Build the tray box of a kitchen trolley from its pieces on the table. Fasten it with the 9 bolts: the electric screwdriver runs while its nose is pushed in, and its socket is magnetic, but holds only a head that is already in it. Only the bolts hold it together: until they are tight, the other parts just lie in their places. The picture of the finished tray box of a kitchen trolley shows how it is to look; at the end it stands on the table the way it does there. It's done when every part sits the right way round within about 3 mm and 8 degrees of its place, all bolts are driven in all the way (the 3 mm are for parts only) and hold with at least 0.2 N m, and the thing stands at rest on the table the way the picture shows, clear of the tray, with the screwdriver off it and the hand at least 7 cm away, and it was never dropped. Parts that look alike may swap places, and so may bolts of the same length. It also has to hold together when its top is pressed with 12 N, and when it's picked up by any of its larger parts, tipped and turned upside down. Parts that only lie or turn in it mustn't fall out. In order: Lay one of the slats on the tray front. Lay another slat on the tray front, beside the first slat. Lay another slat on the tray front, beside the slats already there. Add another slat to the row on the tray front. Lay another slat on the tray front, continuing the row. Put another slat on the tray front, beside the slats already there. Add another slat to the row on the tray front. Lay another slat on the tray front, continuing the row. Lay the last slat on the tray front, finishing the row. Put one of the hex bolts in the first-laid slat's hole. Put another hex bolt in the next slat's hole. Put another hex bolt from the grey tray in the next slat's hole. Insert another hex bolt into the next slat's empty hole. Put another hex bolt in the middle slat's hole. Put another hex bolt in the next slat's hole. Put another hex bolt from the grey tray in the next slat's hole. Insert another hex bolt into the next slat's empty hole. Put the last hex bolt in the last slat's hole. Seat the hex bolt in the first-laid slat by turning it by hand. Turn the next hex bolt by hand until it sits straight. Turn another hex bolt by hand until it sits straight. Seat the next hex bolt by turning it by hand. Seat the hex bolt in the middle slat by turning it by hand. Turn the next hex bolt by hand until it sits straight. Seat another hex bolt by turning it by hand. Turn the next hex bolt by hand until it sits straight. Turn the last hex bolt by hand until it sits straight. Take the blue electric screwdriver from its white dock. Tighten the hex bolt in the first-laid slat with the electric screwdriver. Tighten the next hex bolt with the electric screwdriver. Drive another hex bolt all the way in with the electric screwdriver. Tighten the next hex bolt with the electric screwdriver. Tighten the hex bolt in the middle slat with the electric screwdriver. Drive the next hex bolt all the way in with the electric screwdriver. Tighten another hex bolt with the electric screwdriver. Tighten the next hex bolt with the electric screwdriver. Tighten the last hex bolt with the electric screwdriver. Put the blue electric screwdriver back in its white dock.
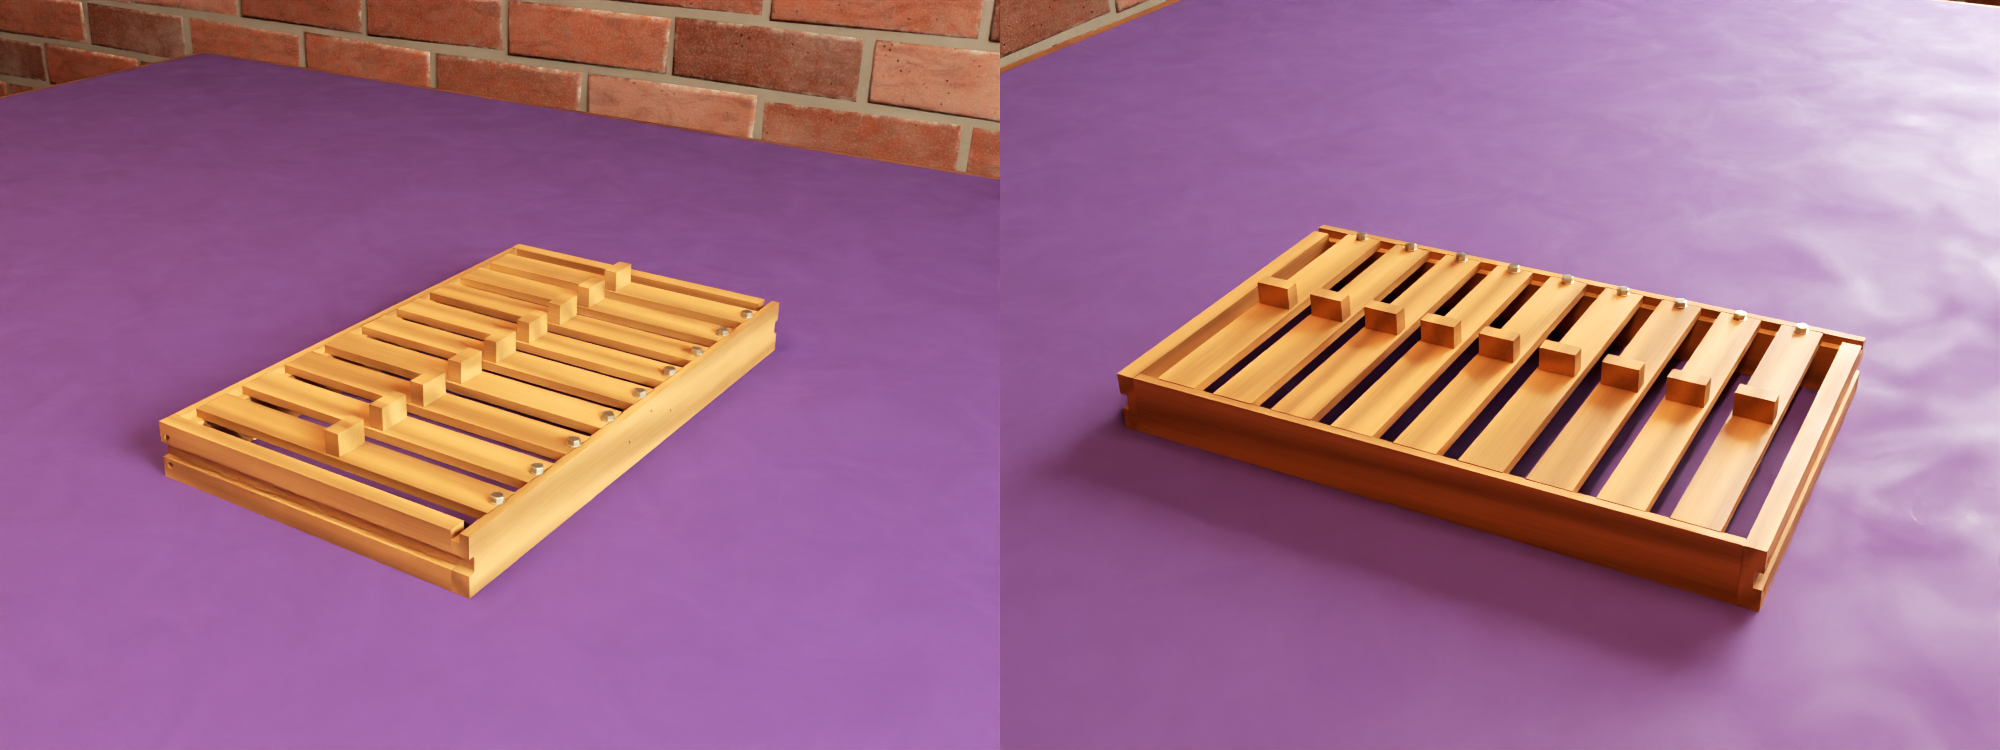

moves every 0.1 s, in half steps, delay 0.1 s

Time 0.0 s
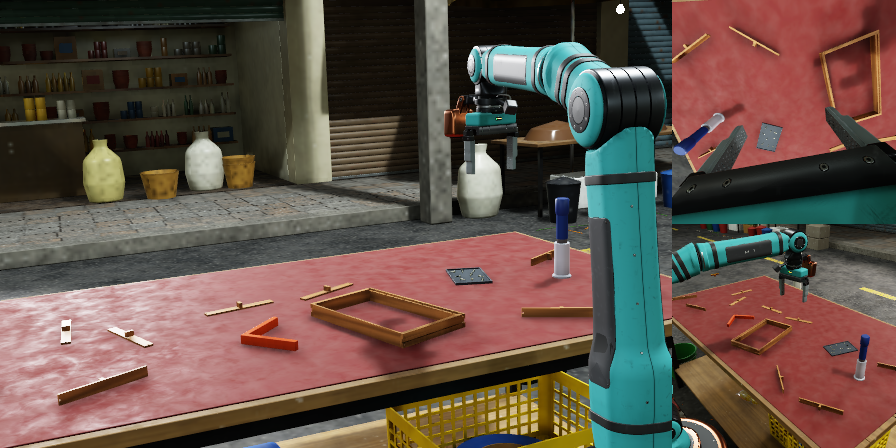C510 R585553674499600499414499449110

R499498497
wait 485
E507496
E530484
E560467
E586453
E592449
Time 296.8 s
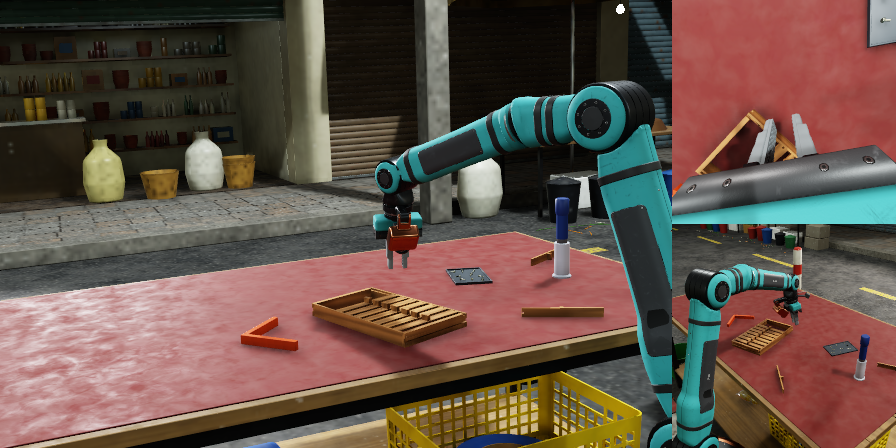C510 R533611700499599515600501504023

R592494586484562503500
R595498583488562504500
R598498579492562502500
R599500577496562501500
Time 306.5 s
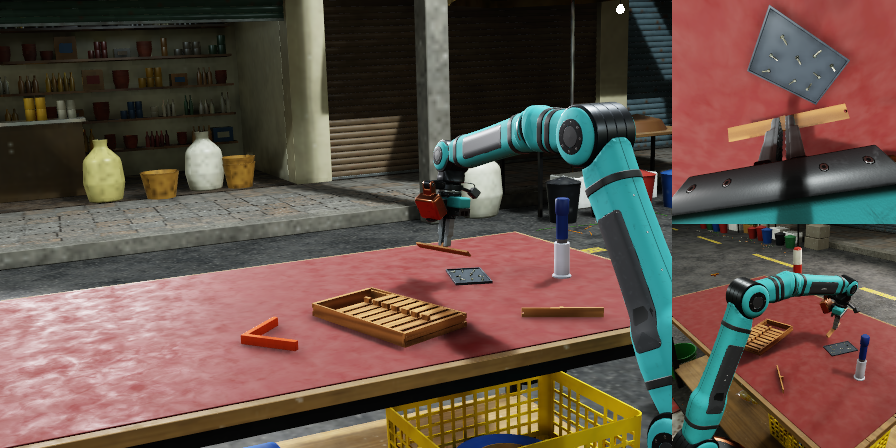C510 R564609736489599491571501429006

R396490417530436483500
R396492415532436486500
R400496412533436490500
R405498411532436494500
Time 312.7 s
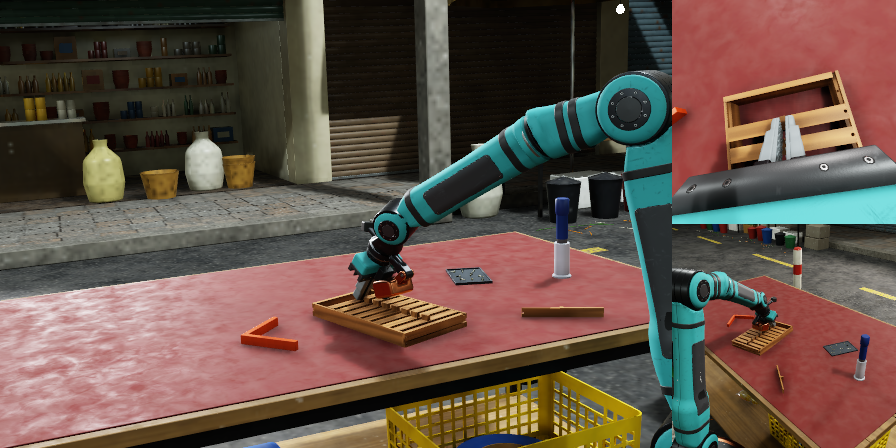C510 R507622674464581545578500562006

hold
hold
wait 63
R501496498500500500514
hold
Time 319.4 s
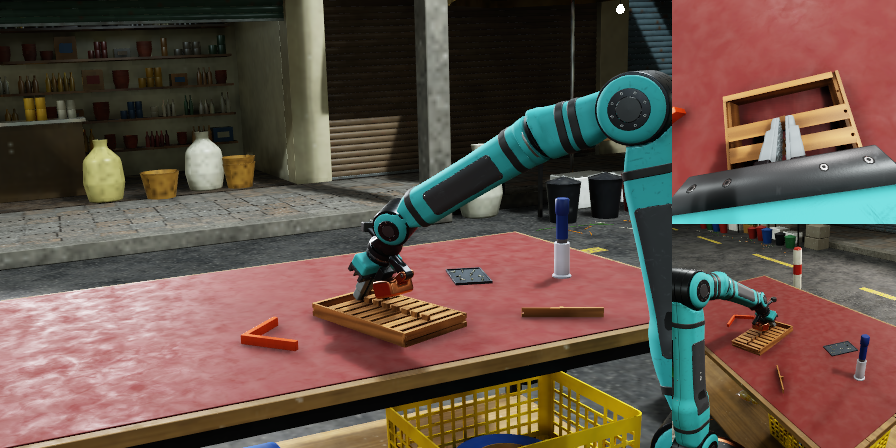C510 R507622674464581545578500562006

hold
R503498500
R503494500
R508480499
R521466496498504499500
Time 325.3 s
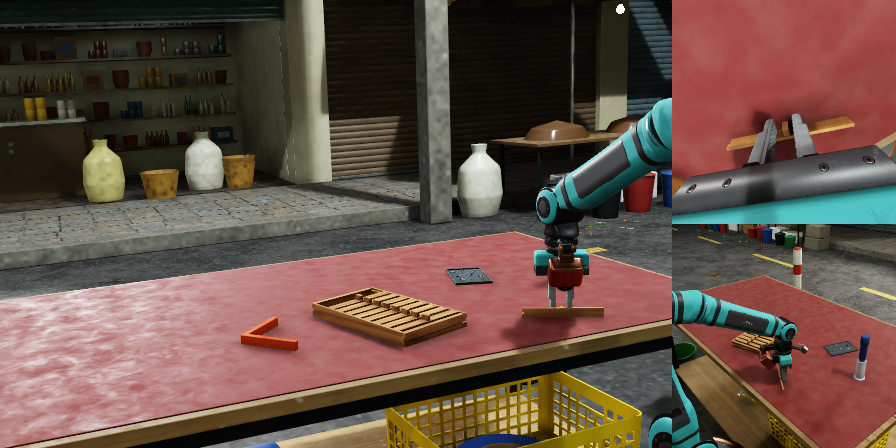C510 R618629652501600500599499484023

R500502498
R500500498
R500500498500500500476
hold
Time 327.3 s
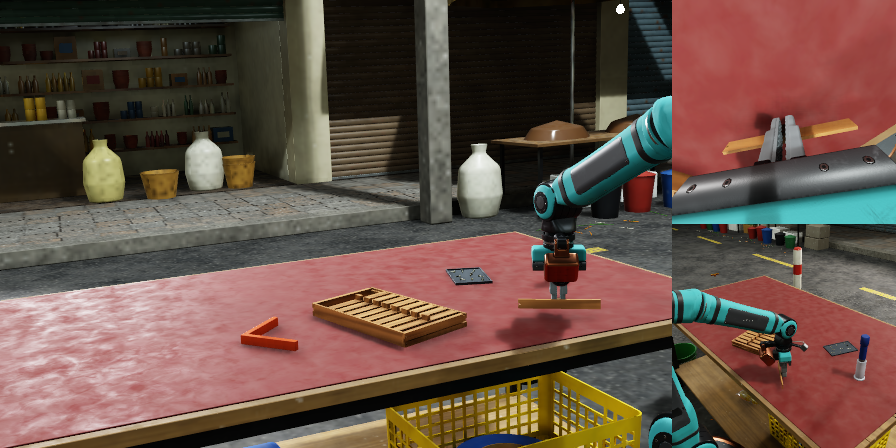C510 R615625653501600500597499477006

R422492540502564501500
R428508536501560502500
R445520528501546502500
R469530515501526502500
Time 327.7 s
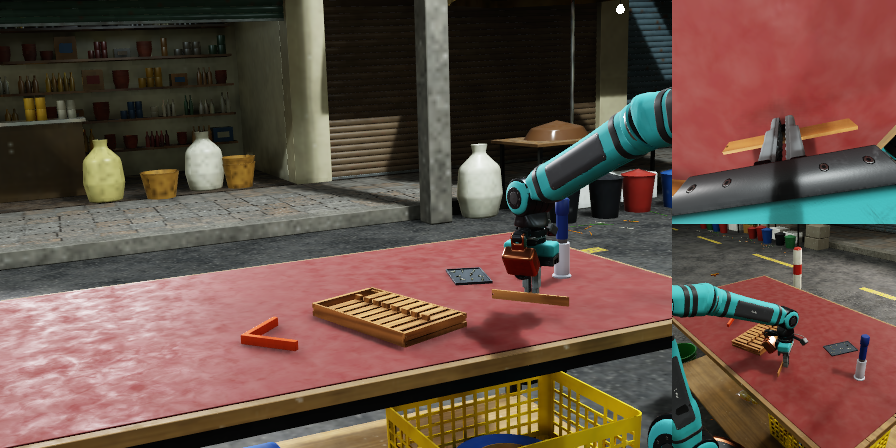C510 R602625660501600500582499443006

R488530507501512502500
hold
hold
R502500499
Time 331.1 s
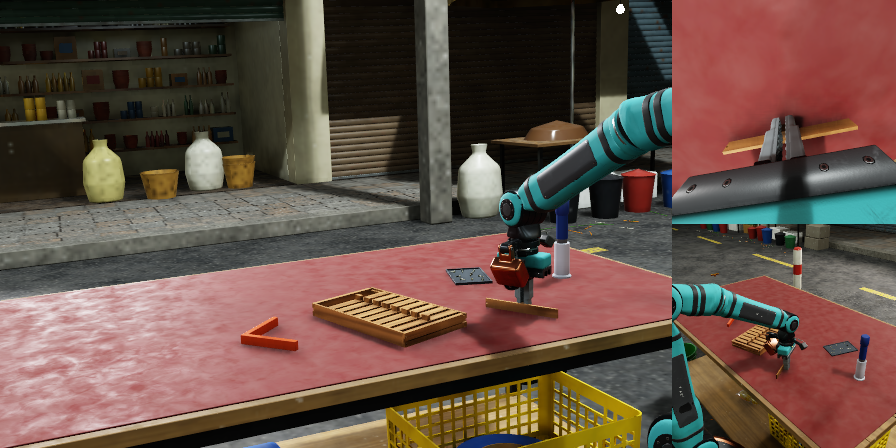C510 R600631661501600500577500437006

hold
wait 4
R500498497500500500514
hold
hold
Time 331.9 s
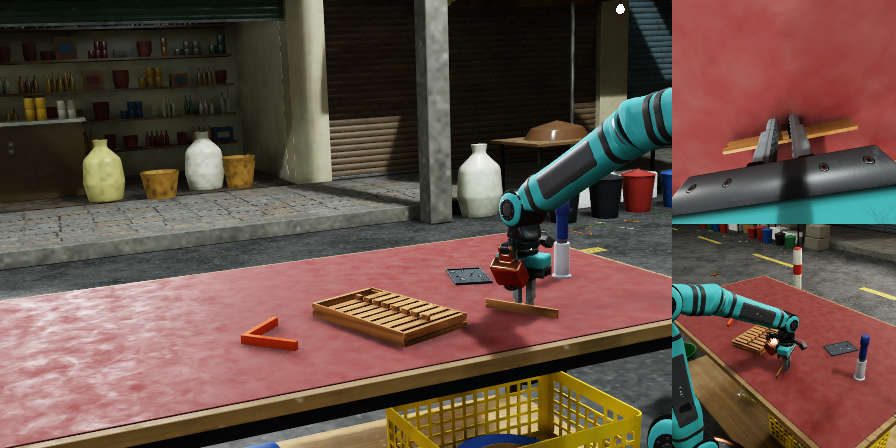C510 R600631661501600500577500437020

R500496500
R500490500
R503480500497500503500
R504470502488500510500
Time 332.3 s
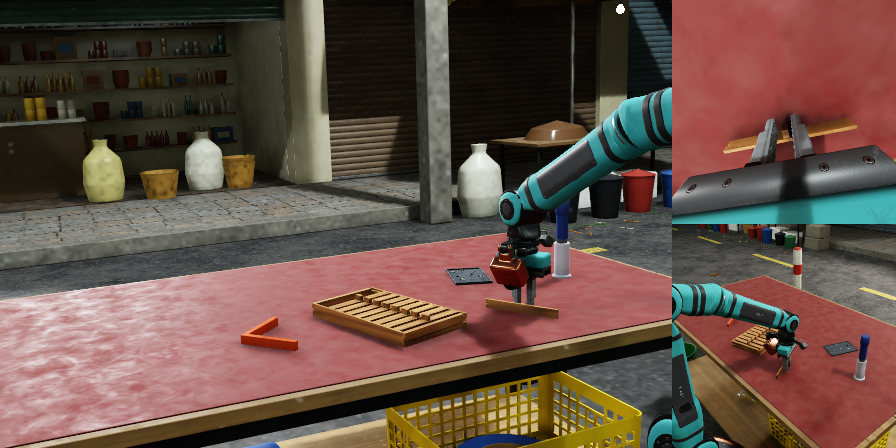C510 R599630661501600500577500437020

R507470505472500523500
R506474508457500535503
R509482511446500544500
R510486512441500548500
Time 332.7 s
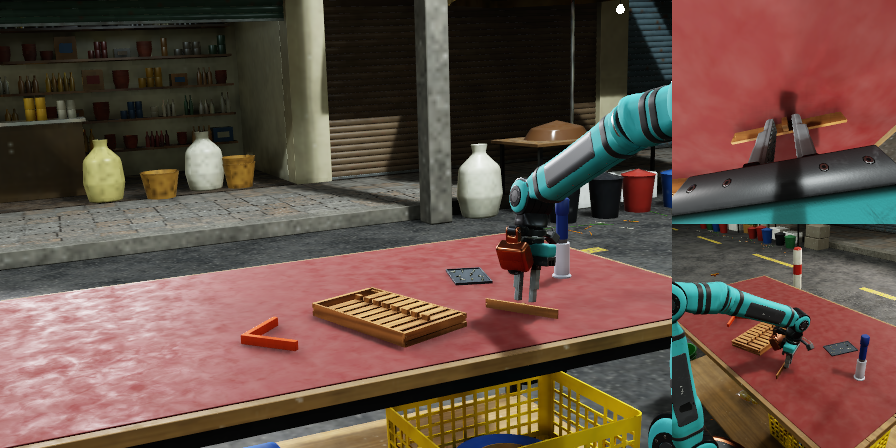C510 R600626662489598486577500437023

R512492511438500551500
R510496510438500550500
R508498507441500548500
R502502499452500539500
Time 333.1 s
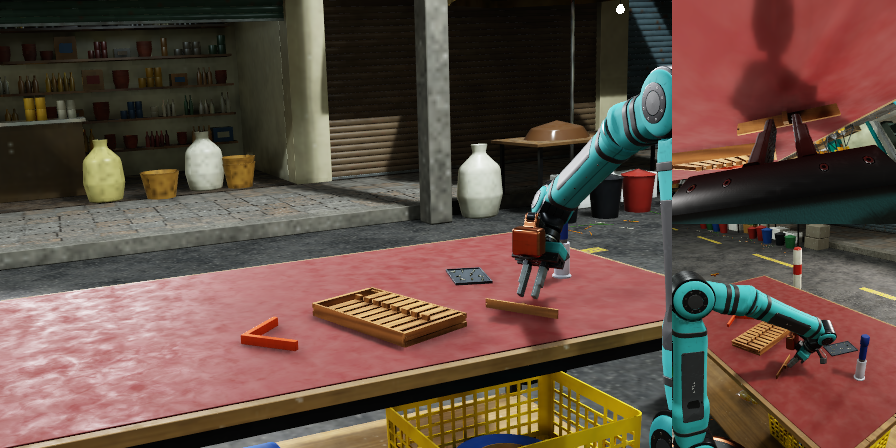C510 R602624665458575449578500437023

R494508489469500525500
R490510485485500513500
R491506486
hold
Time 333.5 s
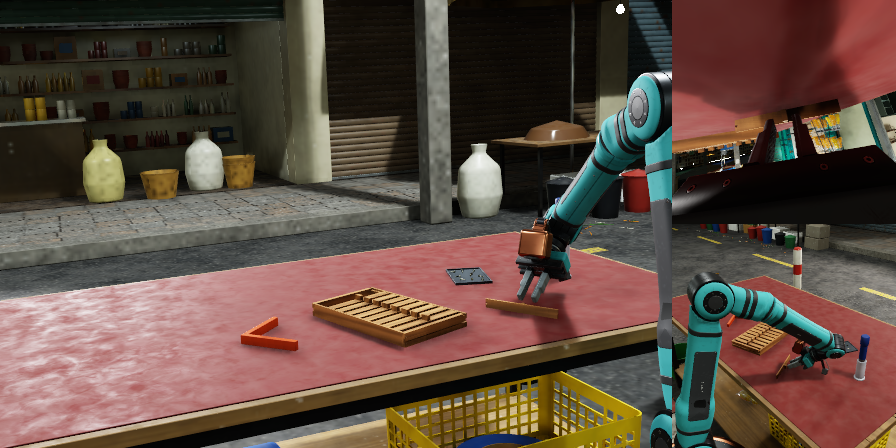C510 R602625664448558437577500437023

hold
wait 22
R498500494
R493506488
R489510483
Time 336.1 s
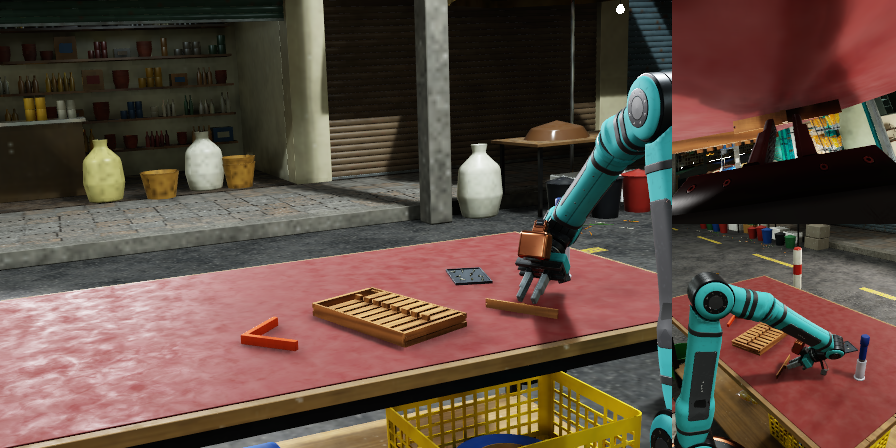C510 R601626663448558437577500437023

R486512483
R489510486500500500500
R492506491
hold
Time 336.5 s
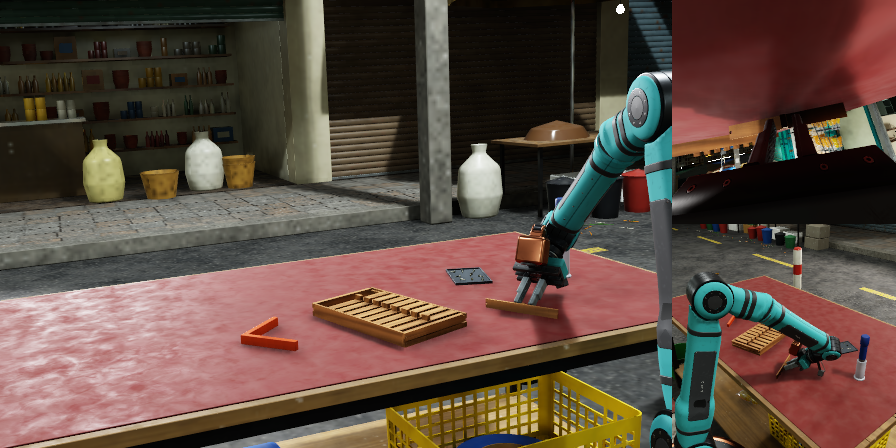C510 R599628661448558437577500437023

R499500496
R500500497500500500476
hold
hold
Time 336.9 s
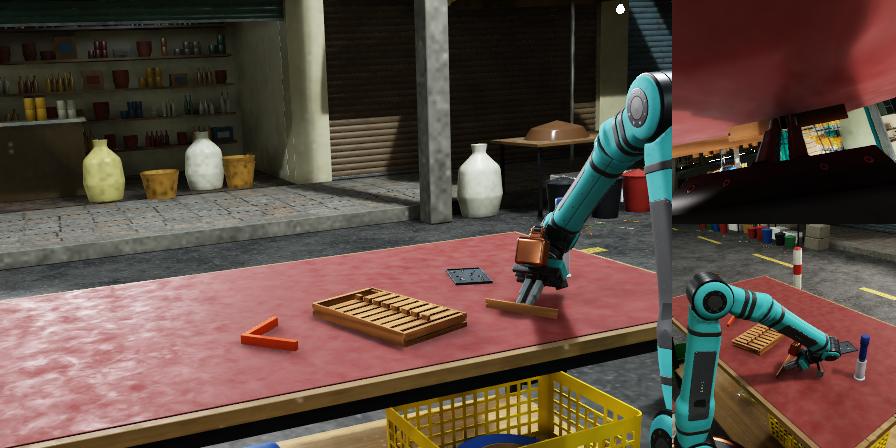C510 R599629660448557437577500437007

R499498498
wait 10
R499488498
R499472498
R483456501506508495500
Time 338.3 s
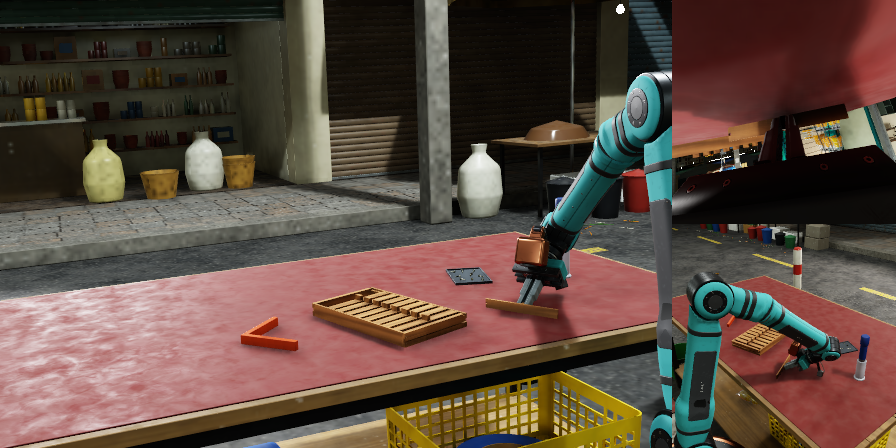C510 R599628660448557437577500437006

R458450506515522487500
R427452512525536477500
R406460518530548468500
R390468523531558460500
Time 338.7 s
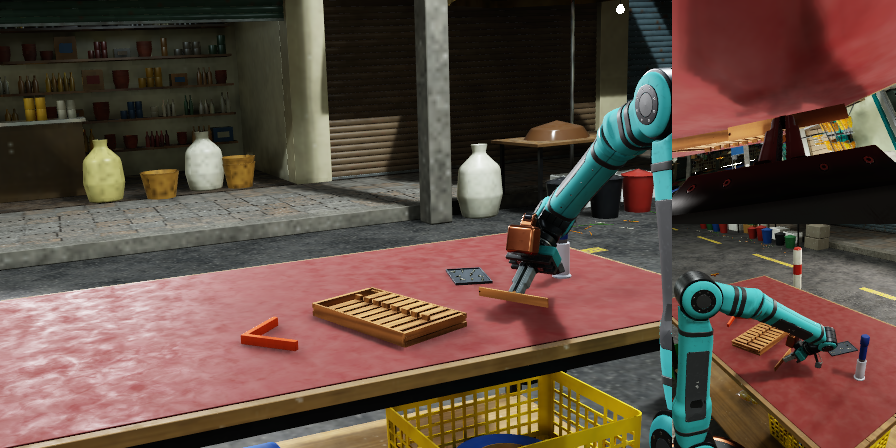C510 R593621662447565446570499429006

R384474525531562455500
R381476526528562454500
R381478527523562451500
R381480525519562449500
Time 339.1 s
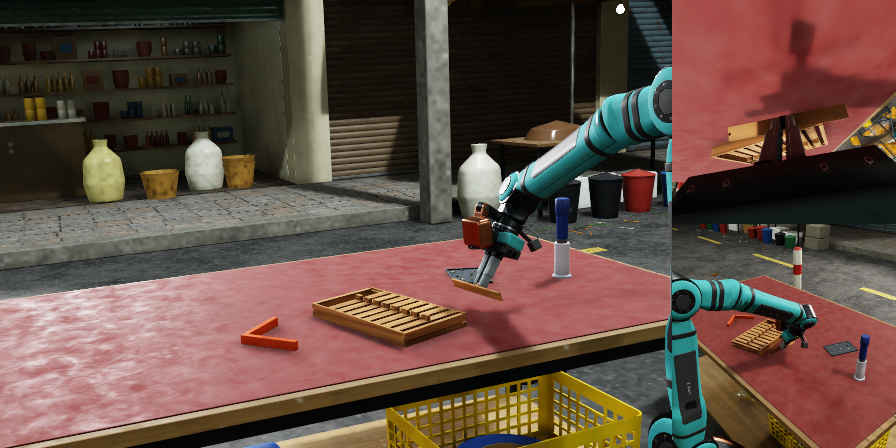C510 R573616666455586477541497409006

R384484524513562449500
R384486522506560448500
R382486523501560448500
R381486524494560448500
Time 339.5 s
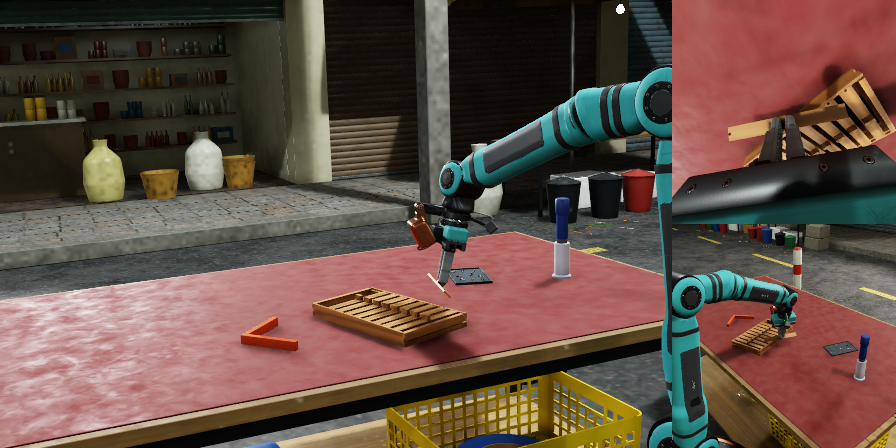C510 R552614670481598497503497400006

R381488523489562449500
R384490522484562448500
R386494522479562450500
R386498521472562453500
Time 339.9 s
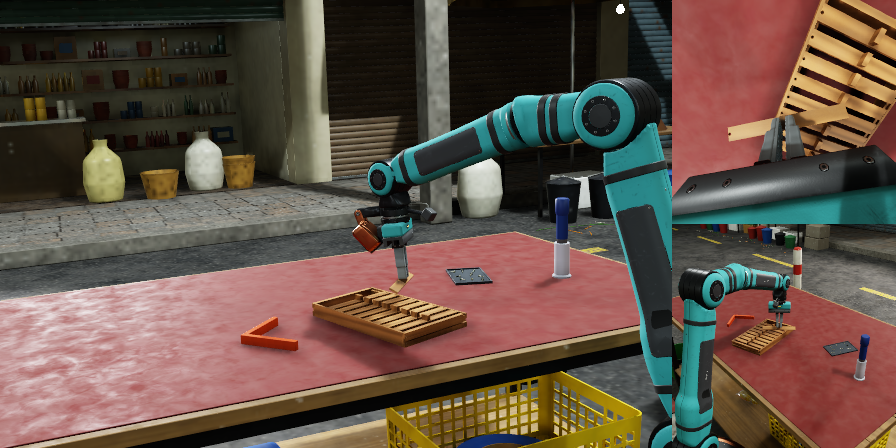C510 R531612675512599492465497406006

R388504521467562456500
R399512520467556462500
R415520514470546470500
R442526510477534481500
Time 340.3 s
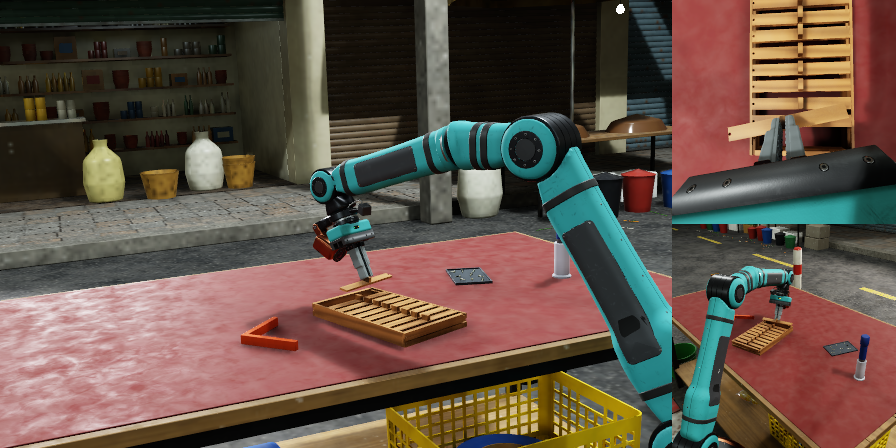C510 R510612679532589467432497426006

R468530505486520489500
R490526502
hold
hold
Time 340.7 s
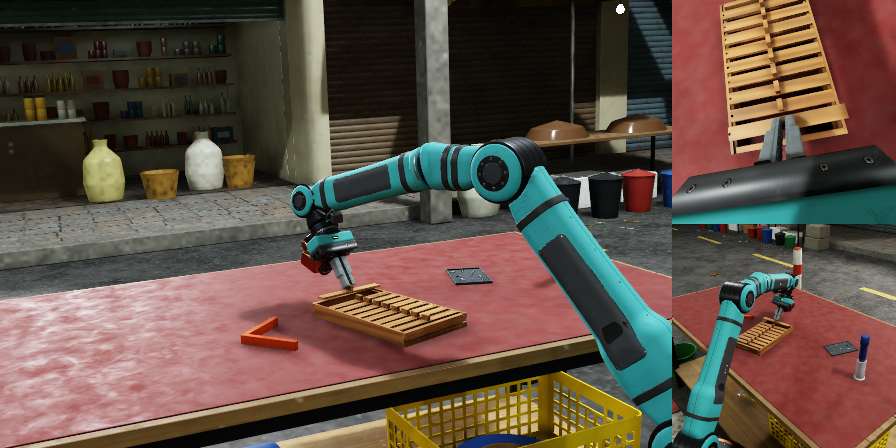C510 R502618680534581453422497438006

hold
hold
R501498498
hold
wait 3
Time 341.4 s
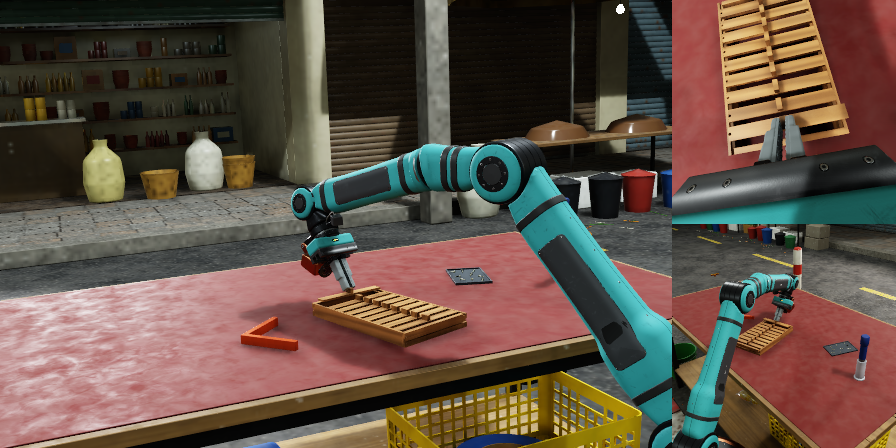C510 R502619680534581453422497438006

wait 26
R502500501
R503504502502500501500
R503506502
R504506501
R504504501
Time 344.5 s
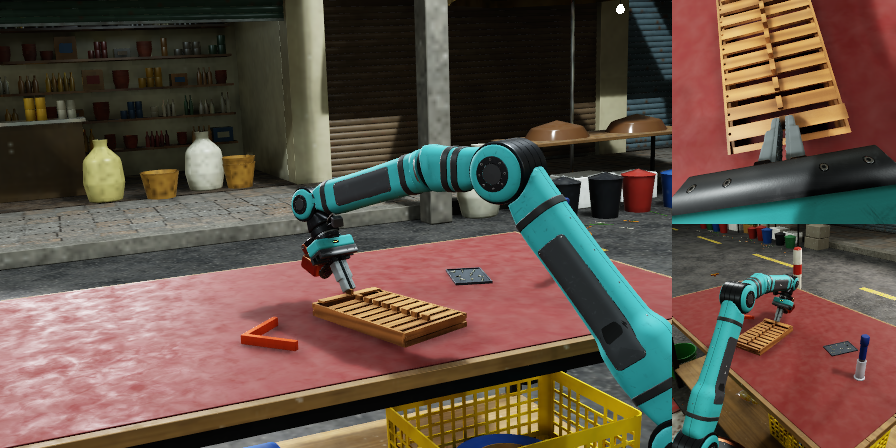C510 R502620680534582453422497438006

R506502502
R506502502501500498500
R506502499502500497500
R504504498
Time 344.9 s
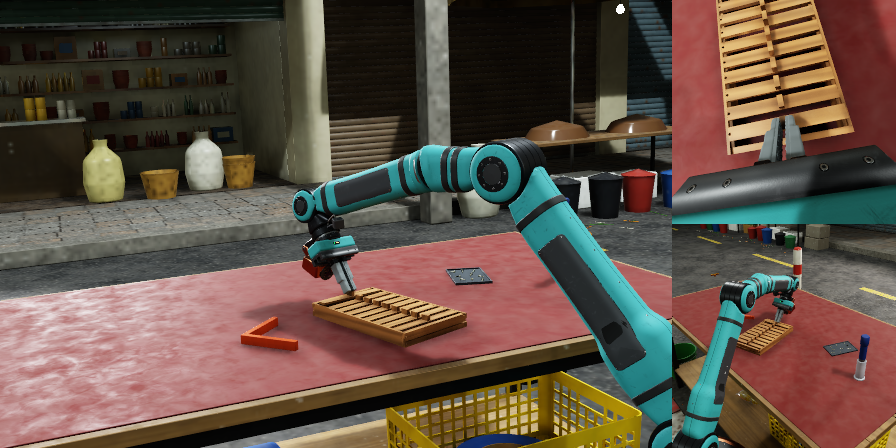C510 R502621681534582454421497438006

R501502498502500497500
R501500498
hold
hold
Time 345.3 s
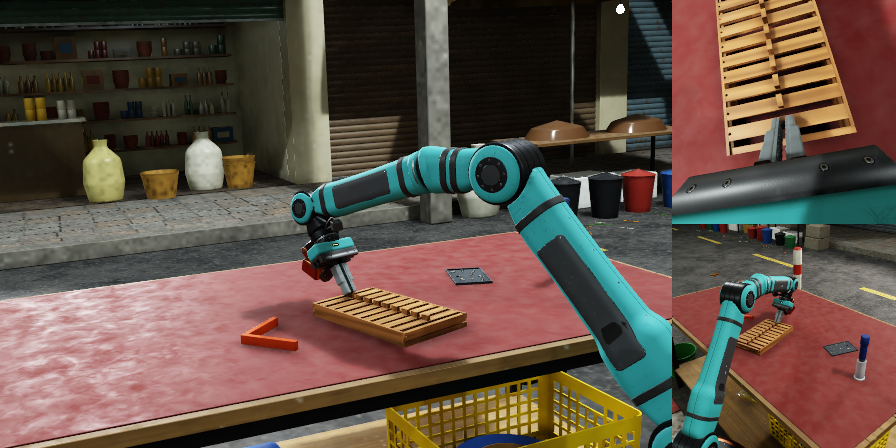C510 R502622681535582455421500438006

hold
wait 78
R503498500500500500515
R503498500500500500513
hold
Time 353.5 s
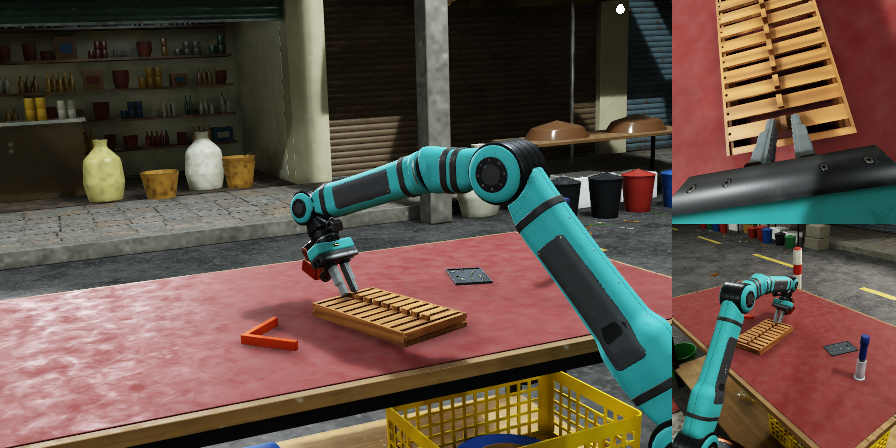C510 R502622680535582455421500438021

R504488501
R508474503502500501500
R523464516505500504500
R546462532508500506540
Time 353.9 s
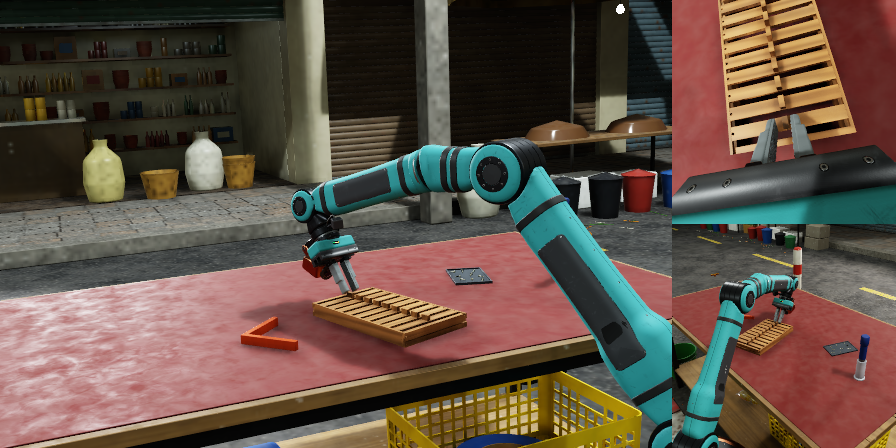C510 R503619681535582455421500438019

R570466550513500510500
R587472561514500511500
R595476567517500514500
R600482571517500514500
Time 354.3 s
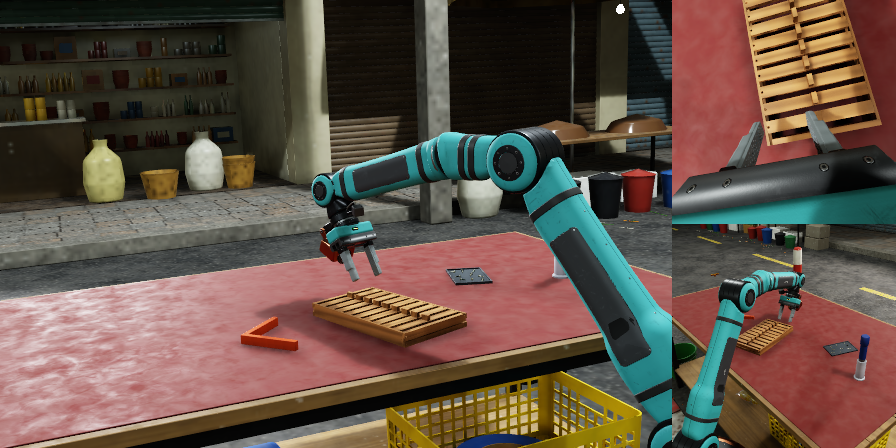C510 R515614690530587461421500438059

R601482572519500512500
R603482573519500512500
R600482573519500512500
R600480573519500515500
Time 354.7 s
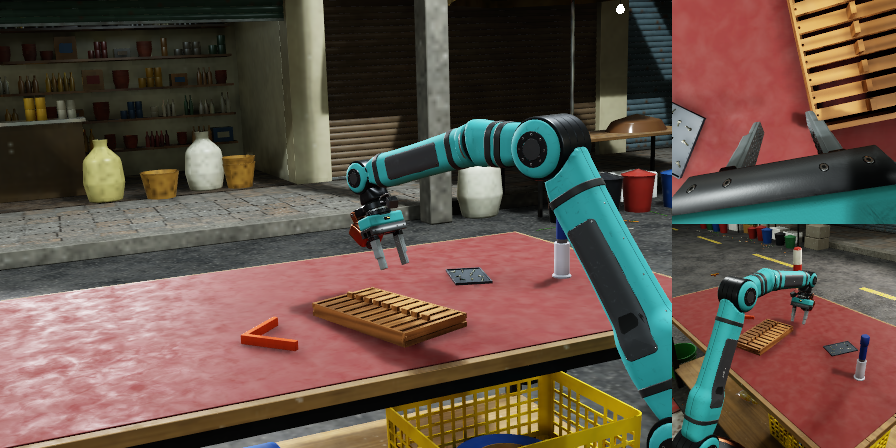C510 R533612703523593471421500439059

R599482575519498515500
R600480573517498514500
R600482573519500512500
R600482574519500512500
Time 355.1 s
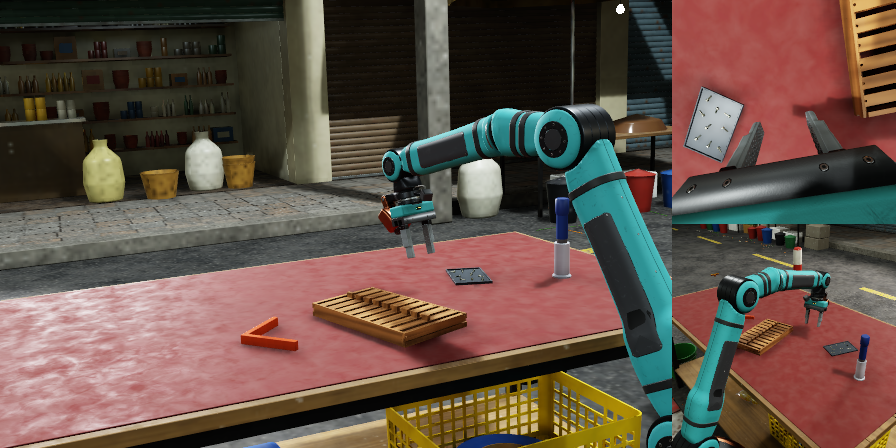C510 R548609715515597479421499438059

R600482573520500513500
R599484572517500514500
R595484570517500514500
R589484565517500511500
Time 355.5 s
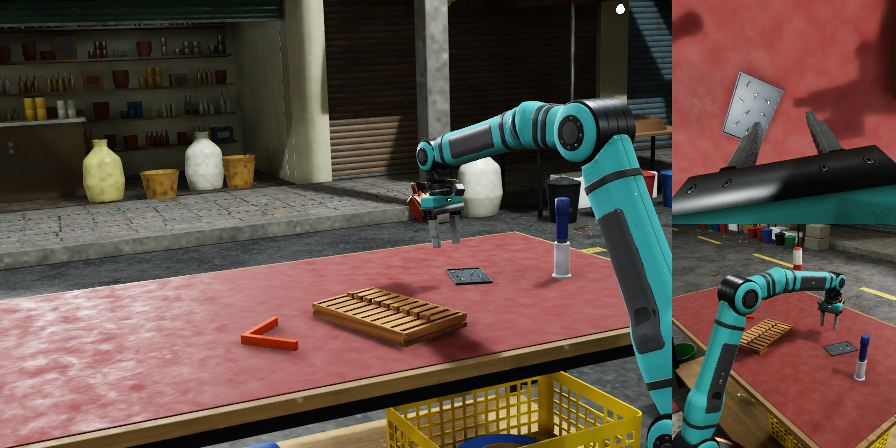C510 R568606730506599491421499439059

R573486552514500508500
R553488536511500506500
R530492521
hold
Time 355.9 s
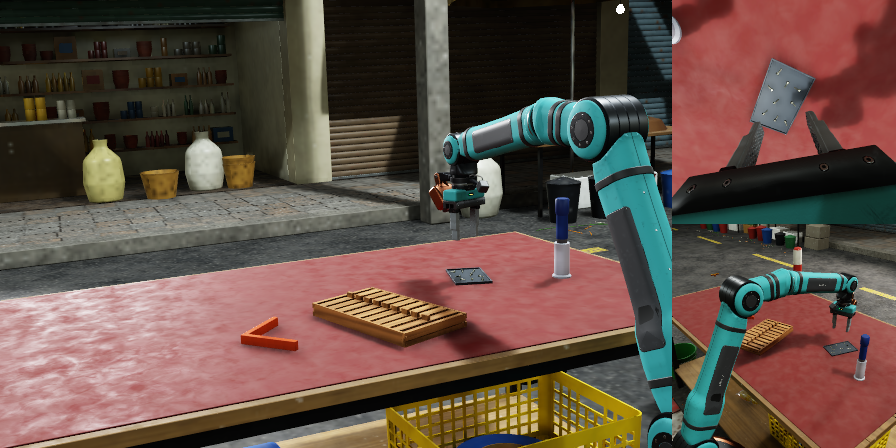C510 R581604739500600499421499439059

hold
hold
hold
R501498498502500501500
hold
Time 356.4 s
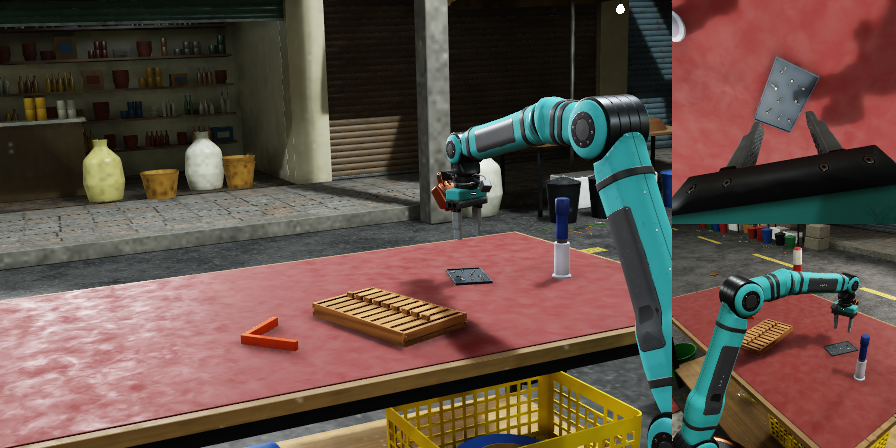C510 R582604740500600500421500438059

hold
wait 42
R500490497
R500480497498502499500
R499480502492510494500
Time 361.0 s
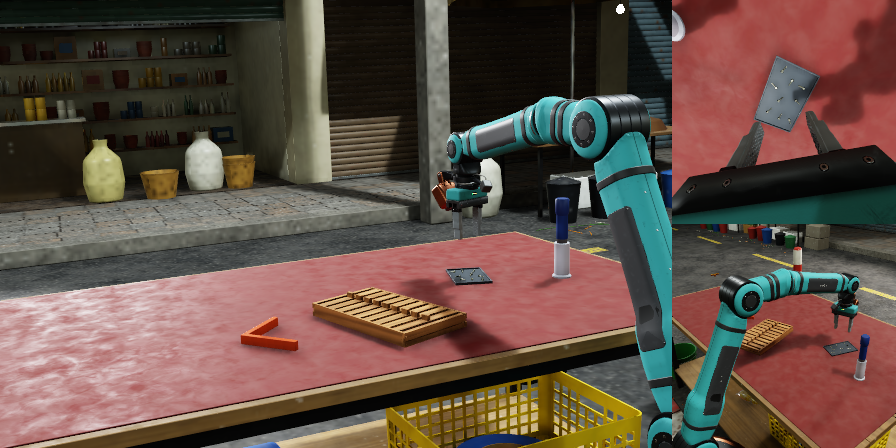C510 R582604740500600500421500439059

R498494509481524485500
R497520518469538482460
R495540521462548478460
R496550523456554480460
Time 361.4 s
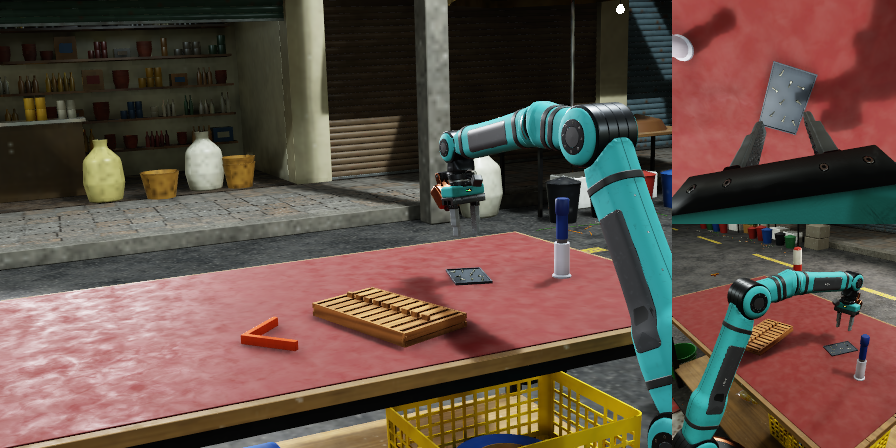C510 R581604742507599487412499452042

R494554521453554483500
R496556522449554486500
R496558522448554491500
R496556520452550494500
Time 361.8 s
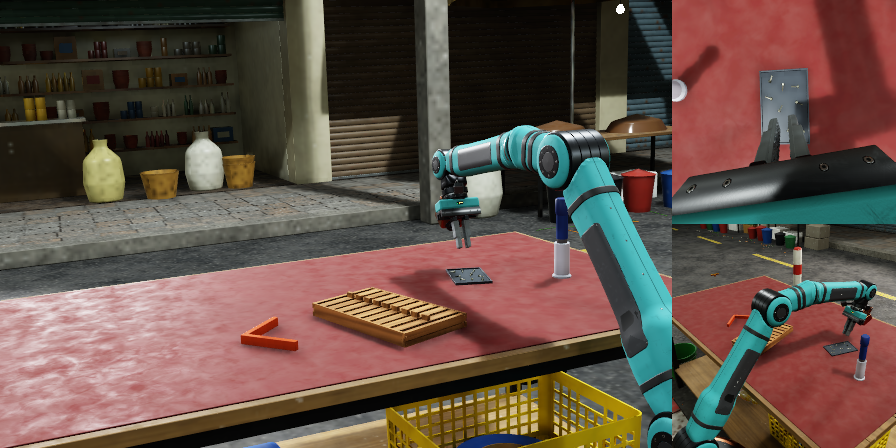C510 R580614746507590456401500484013

R496554518458544499500
R497546512468532501500
R498540506482520500500
R498528500
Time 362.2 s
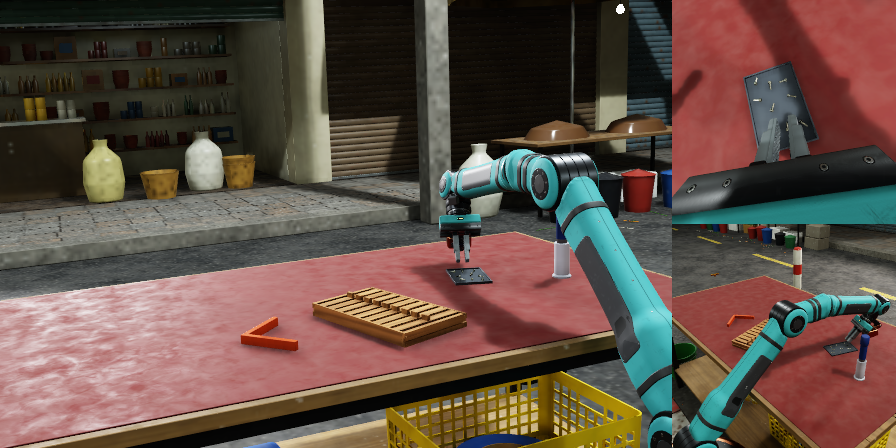C510 R580624750494576436400500509013

hold
hold
hold
hold
hold
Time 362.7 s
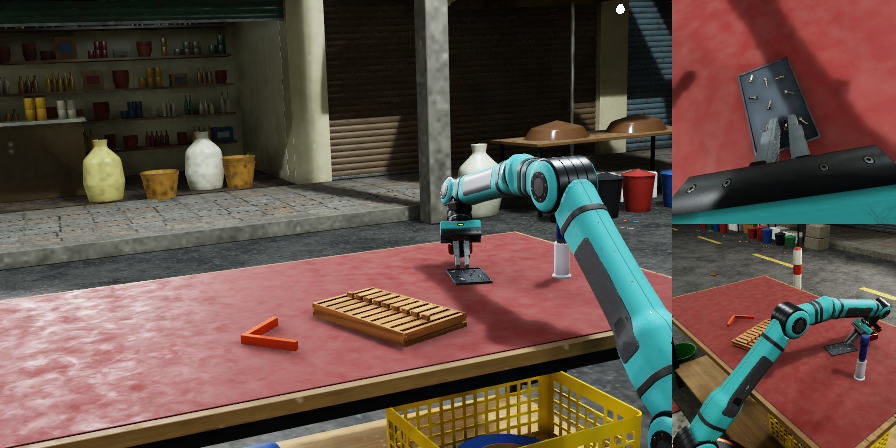C510 R580626750493575435401500511013

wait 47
R500498498
R500502498
R500506498
R500506498
R500506498
R500504498
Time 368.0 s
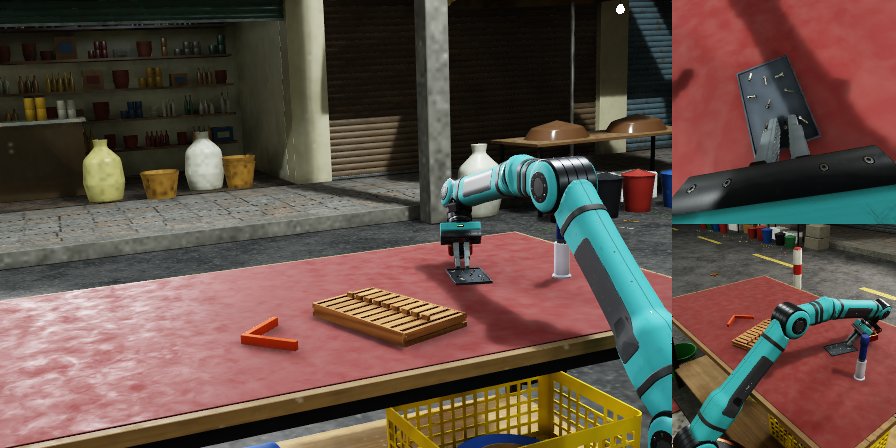C510 R580628750493575435401500511013

R500504498
R500504496
hold
R500502498
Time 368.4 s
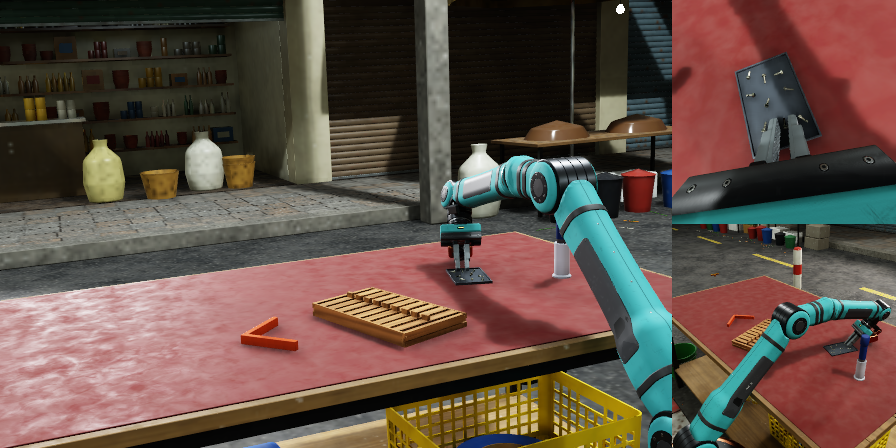C510 R580629750493575435401500511013

R500496498
hold
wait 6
R498498498500500500493
hold
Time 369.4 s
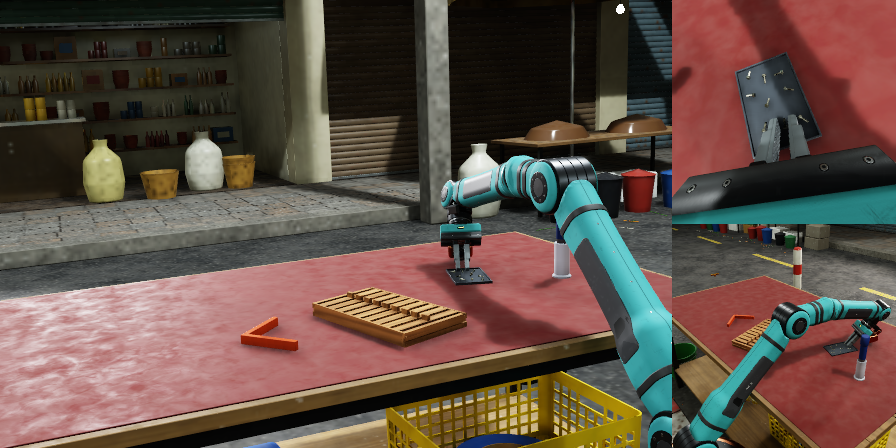C510 R580629750493575435401500511012

hold
hold
R500498496500500500497
hold
hold
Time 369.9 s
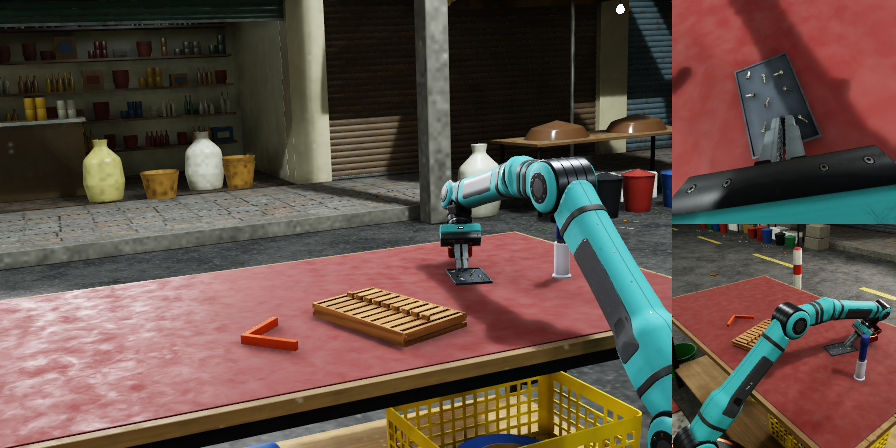C510 R579629750493575434401500511006

hold
hold
R500498498500500500505
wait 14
R500486496502498500500
R499472492504496500500
R495462476514486500500
R491462455528474499500
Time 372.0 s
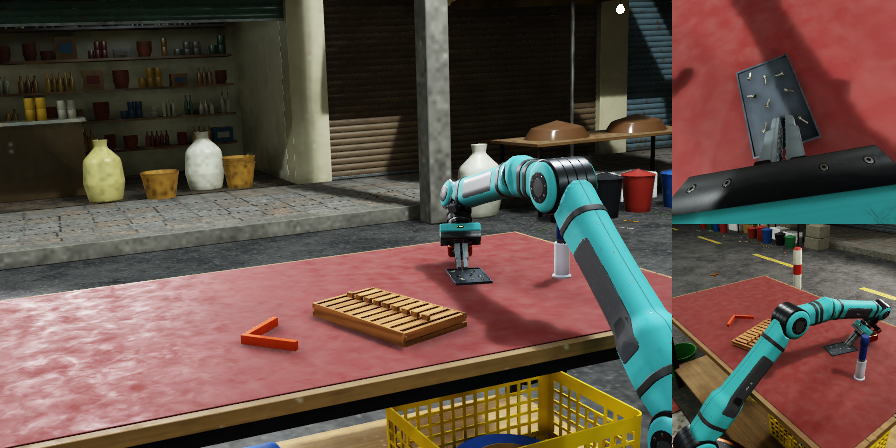C510 R580627750494576435400500510006

R486470433544458500500
R483478417554448504500
R483484409558442510500
R481486405557438515500
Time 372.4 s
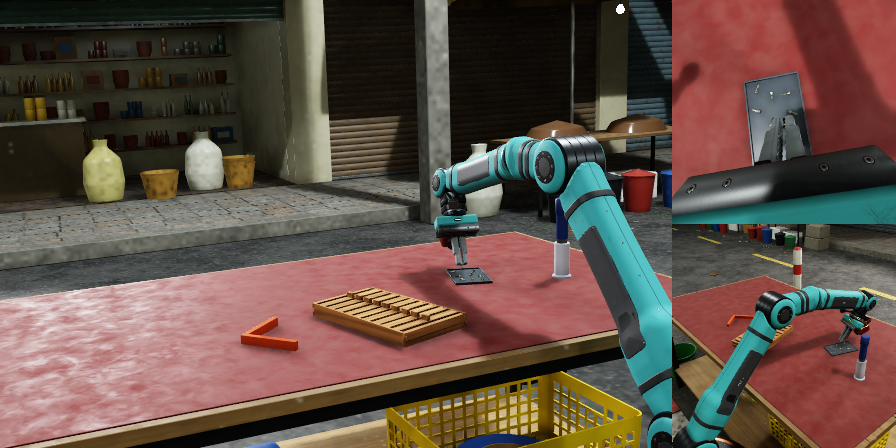C510 R577622740505588453401500488006

R479488399551436519500
R476488392544432520500
R477488383534426522500
R475486378524422518500
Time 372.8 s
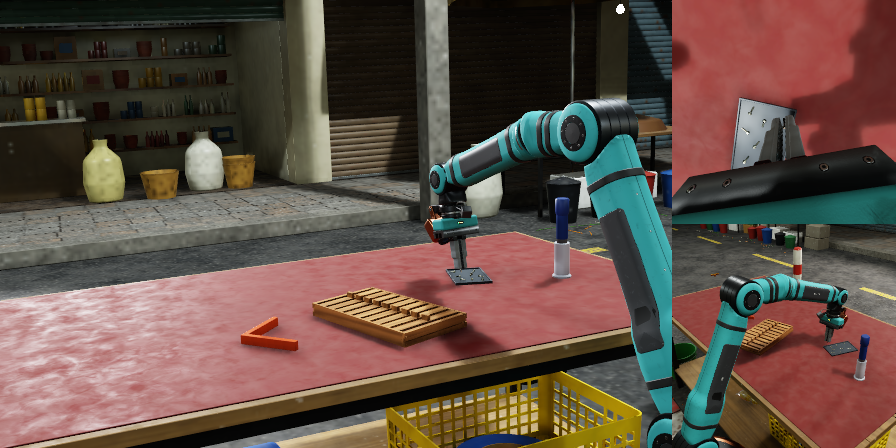C510 R574621722507599486413499450006

R474488374514420515500
R473488372507420510500
R474490369502418509500
R476488369502418511500
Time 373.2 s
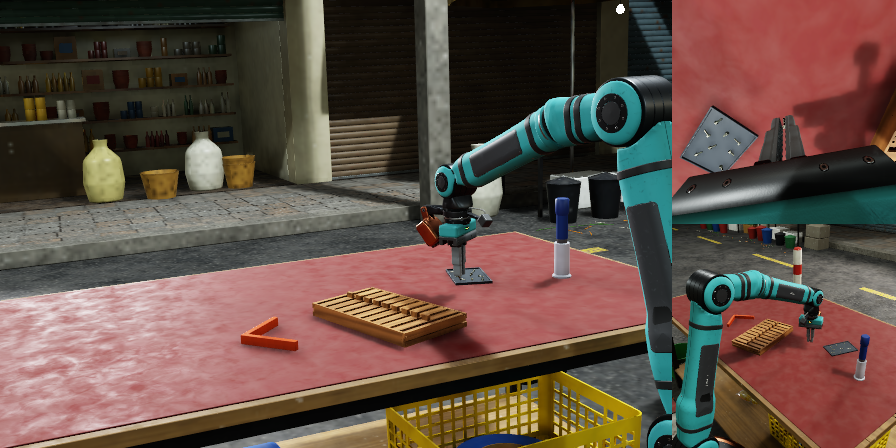C510 R569619700500600500447501415006

R475488371501420517500
R474488372501422523500
R476488378497424533500
R475490383492426540500
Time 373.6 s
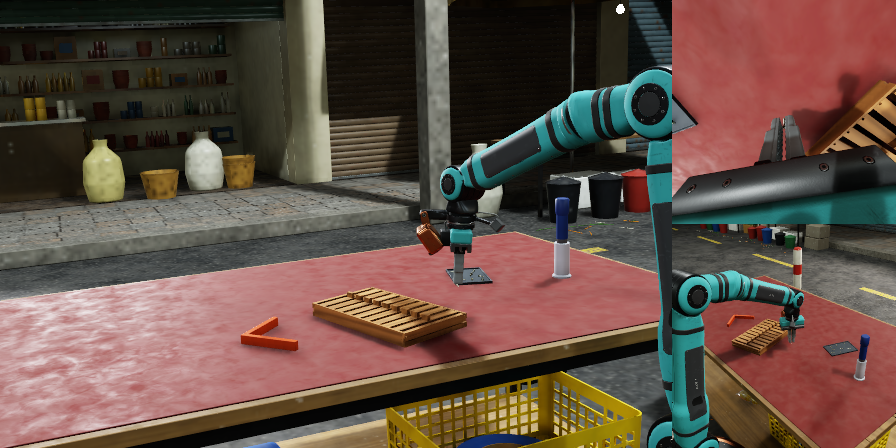C510 R565618677491600501495501400006

R476490390487430545500
R478492394481434547500
R482496404477442545500
R483502419475450537500
